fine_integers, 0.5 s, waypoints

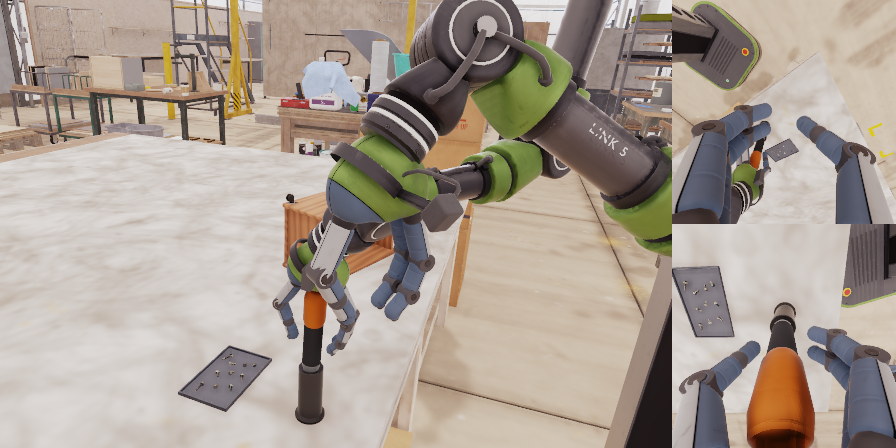R 487 36 151, 3 -3 -100, -97 23 -4, 50, tips 0 -34 146, 12 33 147, -12 33 146. L 409 261 342, 2 -2 -100, 82 58 0, 26, tips 0 22 145, 12 -21 146, -12 -21 147. Base. Camera 407 650 565, 8 -93 -35, -99 -10 4
48682,3606,15110,-19481,24554,-714,4976,0,-3415,14551,1152,3279,14653,-1151,3262,14638,40919,26060,34203,14355,27662,-143,2611,0,2209,14547,1152,-2114,14635,-1151,-2110,14655,0,0,0

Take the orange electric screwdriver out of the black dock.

48695,3408,14210,-19562,24647,-792,5034,0,-3370,14555,1151,3324,14656,-1152,3295,14641,40908,26066,34200,14357,27664,-134,2639,0,2184,14541,1152,-2040,14663,-1151,-2120,14650,4,-10,0
